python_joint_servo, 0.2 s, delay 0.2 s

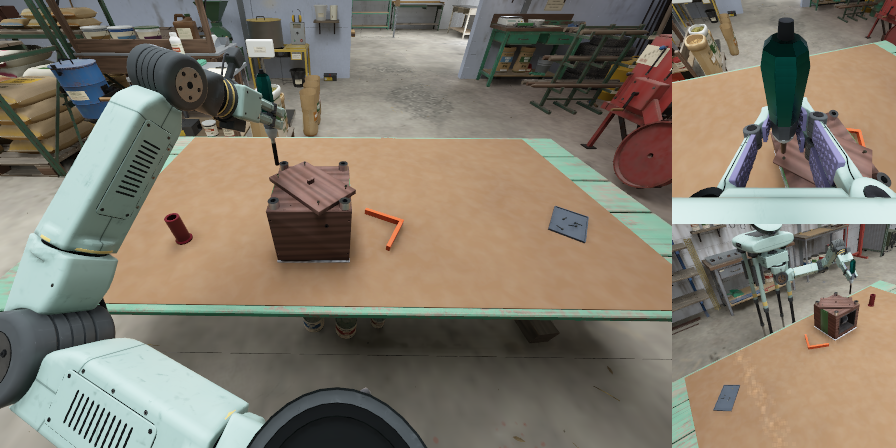R joints -74 88 53 102 92 67 -8, 819 152 353, 81 -30 -50, -35 -94 0, 29. Torso joints 590. Base. Head 0 43. Camera 239 0 565, 73 0 -68, 0 -100 0
arm.servo_j([-1.288, 1.539, 0.923, 1.782, 1.611, 1.175, -0.145])
arm.gripper.move(0.029)
torso.move(0.590)
base.move(0.000, 0.000, 0.000)
head.move(0.005, 0.751)

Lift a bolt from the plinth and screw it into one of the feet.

arm.servo_j([-1.298, 1.526, 0.924, 1.797, 1.615, 1.168, -0.147])
arm.gripper.move(0.000)
